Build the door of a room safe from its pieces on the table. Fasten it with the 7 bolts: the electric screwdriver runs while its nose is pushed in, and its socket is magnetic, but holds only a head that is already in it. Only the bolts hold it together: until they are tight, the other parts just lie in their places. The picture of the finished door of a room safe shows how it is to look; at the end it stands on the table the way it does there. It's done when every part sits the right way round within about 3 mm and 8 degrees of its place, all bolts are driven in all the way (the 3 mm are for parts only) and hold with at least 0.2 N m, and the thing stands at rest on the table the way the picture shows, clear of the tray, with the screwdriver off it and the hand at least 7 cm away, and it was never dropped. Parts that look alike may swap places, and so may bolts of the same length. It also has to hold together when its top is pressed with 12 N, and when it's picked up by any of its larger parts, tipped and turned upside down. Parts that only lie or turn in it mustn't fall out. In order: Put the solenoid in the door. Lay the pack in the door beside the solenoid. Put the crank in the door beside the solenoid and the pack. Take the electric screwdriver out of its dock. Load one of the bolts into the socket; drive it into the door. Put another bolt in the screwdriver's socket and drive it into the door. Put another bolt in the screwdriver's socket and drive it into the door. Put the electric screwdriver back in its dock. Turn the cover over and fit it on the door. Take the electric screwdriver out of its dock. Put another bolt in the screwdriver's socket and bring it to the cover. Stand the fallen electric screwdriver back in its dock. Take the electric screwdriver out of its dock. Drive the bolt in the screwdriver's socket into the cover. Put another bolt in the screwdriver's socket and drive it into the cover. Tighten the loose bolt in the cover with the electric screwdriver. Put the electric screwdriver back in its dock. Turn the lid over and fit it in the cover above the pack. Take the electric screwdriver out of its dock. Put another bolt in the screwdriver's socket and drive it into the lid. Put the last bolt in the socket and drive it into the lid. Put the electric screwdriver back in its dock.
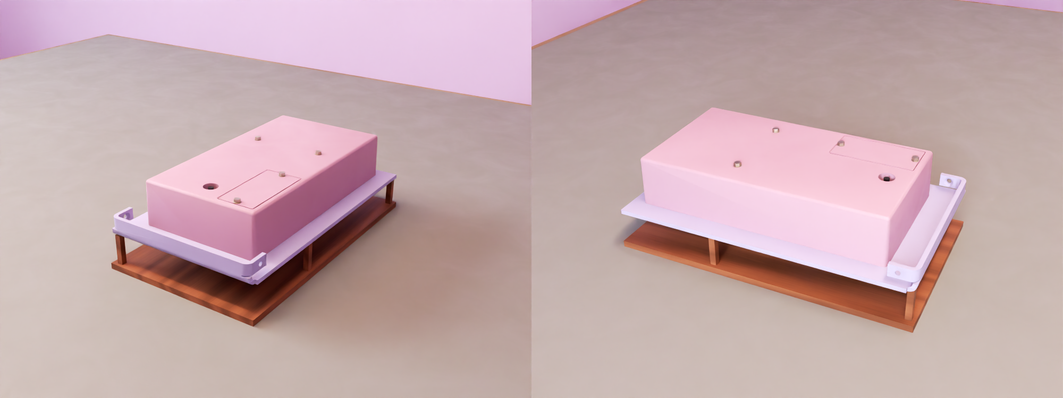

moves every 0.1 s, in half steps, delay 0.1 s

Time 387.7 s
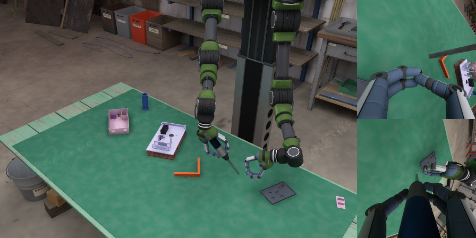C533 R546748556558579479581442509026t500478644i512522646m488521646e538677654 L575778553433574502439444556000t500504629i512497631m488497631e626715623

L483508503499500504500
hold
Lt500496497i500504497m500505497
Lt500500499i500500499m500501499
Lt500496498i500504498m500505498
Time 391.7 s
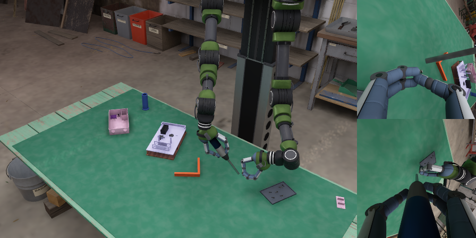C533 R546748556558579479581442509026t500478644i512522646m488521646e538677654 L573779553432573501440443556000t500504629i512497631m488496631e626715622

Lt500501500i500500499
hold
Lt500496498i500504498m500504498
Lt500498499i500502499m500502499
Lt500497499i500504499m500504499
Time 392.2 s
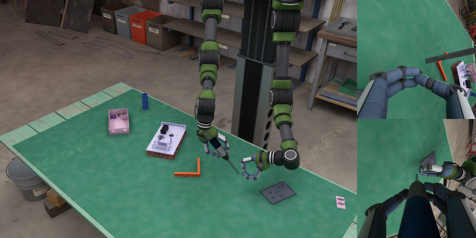C533 R546748556558579479581442509026t500478644i512522646m488521646e538677654 L573779553432573501440443556000t500503628i512497631m488496630e626715622

Lt500501500i500500499m500501500
hold
Lt500501500
Lt500496499i500504499m500504499
hold
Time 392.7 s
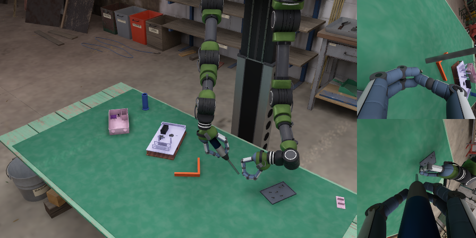C533 R546748556558579479581442509026t500478644i512522646m488521646e538677654 L573779553432573501440443556000t500504628i512496630m488496631e626715622

hold
Lt500502501i500499500m500499500
hold
hold
Lm500500499
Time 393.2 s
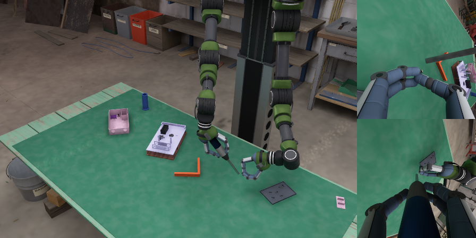C533 R546748556558579479581442509026t500478644i512522646m488521646e538677654 L573779553432573501440443556000t500505630i512496632m488496631e626715622

Lt500499500i500500499m500501499
Lt500499499
Li500501499m500501499
Lt500499499
Lt500498499i500502499m500502499
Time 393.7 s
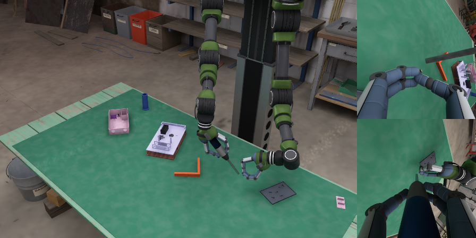C533 R546748556558579479581442509026t500478644i512522646m488521646e538677654 L573779553432573501440443556000t500504629i512496631m488496631e626715622

Lt500491495i500508496m500508496
hold
Lt500501501i500499500m500499500
Lt500502501
hold
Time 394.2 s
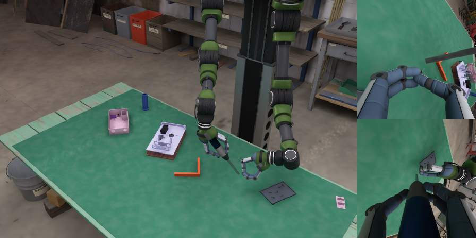C533 R546748556558579479581442509026t500478644i512522646m488521646e538677654 L573779553432573501440443556000t500503629i512497631m488496631e626715622

Lt500493495i500507496m500508496
Lt500499499i500502499m500502499
Lt500494497i500507497m500506497
Lt500502501i500499500m500499500
hold
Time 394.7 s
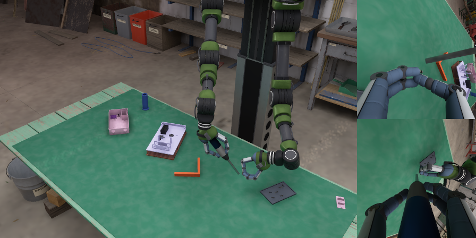C533 R546748556558579479581442509026t500478644i512522646m488521646e538677654 L573779553432573501440443556000t500503629i512498631m488497630e626715622

hold
Lt500492495i500507496m500507496
Lt500497498i500502498m500502498
Lt500493496i500507497m500507497
Lt500501501i500499500m500499500
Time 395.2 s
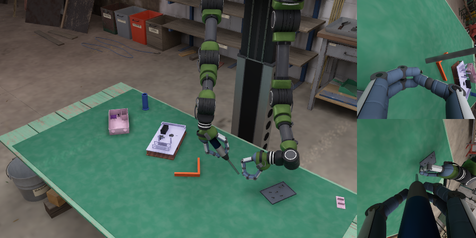C533 R546748556558579479581442509026t500478644i512522646m488521646e538677654 L573779553432573501440443556000t500503628i512497631m488497630e626715622

hold
Lt500502501m500499500
Lt500492495i500508496m500508496
Lt500499499i500502499m500502499
Lt500494497i500506497m500506497
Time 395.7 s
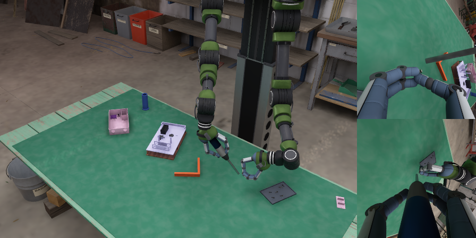C533 R546748556558579479581442509026t500478644i512522646m488521646e538677654 L573779553432573501440443556000t500503628i512497631m488497630e626715622

Lt500502501i500499500m500499500
hold
hold
Lt500493495i500507496m500507496
Lt500498499i500502499m500502499
